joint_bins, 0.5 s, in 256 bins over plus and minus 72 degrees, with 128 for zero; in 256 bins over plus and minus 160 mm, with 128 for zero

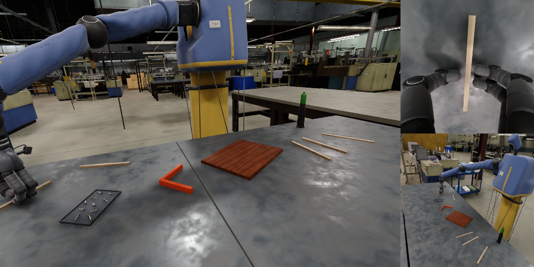R joints 63 58 -103 27 -59 23 14, 640 -983 9, -1 0 -100, 59 81 -1, 23, tips 0 -23 159, 15 22 160, -15 22 160. Torso joints 865. Base. Camera 1336 -558 374, -91 28 -31, 31 95 -6

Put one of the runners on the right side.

128 127 127 125 128 130 128 39 128 128 128 128 128 128 128 128 128 127 128 128 128
